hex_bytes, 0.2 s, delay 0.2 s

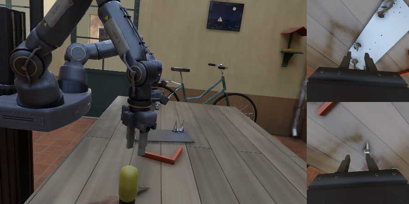R -26 294 629, -1 100 0, 66 0 -75, 46. L 5 314 1083, -1 100 0, 62 0 -79, 39. Base. Camera 415, 2 23 97, 100 -9 0

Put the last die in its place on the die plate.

7AD8A28F97E78028469567FC8047FF800800800A51800800800
